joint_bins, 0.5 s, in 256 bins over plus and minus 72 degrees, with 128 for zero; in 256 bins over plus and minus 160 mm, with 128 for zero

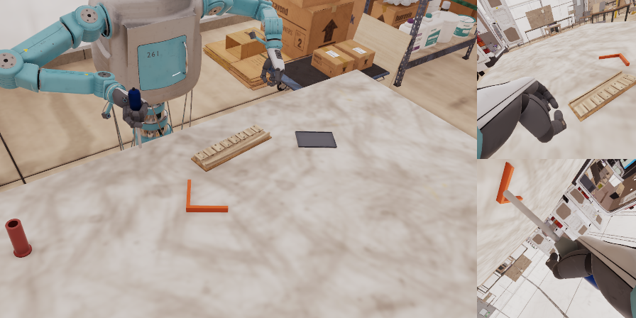R joints 63 77 -80 142 -32 -60 13, 513 -291 274, 87 -49 0, 49 87 4, 0, tips 35 63 103, 20 36 69, 6 35 69. L joints -26 67 32 137 69 -56 43, 392 305 162, 0 -41 -91, -100 -1 0, 0, tips 18 -36 106, 18 -58 107, 7 -43 74. Torso joints 257. Base. Camera 1550 -708 1060, -61 47 -64, 58 82 6

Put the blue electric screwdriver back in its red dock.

128 128 128 128 128 128 128 0 128 128 128 128 128 128 128 128 128 128 128 128 128 128 128 128 1 128 128 128 128 128 128 128 128 128 128 126 5 128
